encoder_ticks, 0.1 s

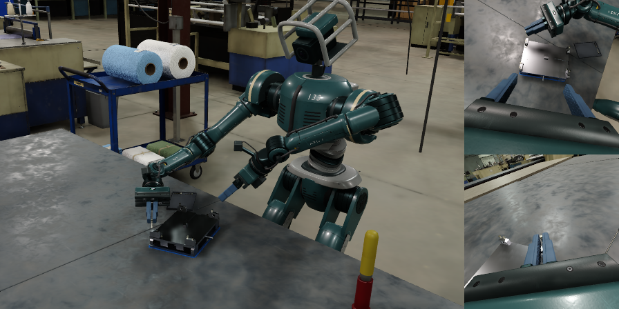R joints 42 25 -36 62 -80 39 -66, 668 -128 95, 60 73 -33, 77 -63 0, 6. L joints -65 144 51 100 132 -26 -35, 518 60 208, 24 -63 -74, -94 -35 0, 90. Torso joints 371. Base. Camera 1496 991 816, -68 -65 -34, -70 72 3
2524,2332,1633,2750,1133,2489,1303,6,1311,3686,2631,3189,3553,1752,1654,90,371,0,0,2048

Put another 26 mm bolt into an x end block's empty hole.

2523,2331,1633,2748,1134,2489,1300,0,1311,3686,2631,3189,3553,1752,1654,90,371,0,0,2048
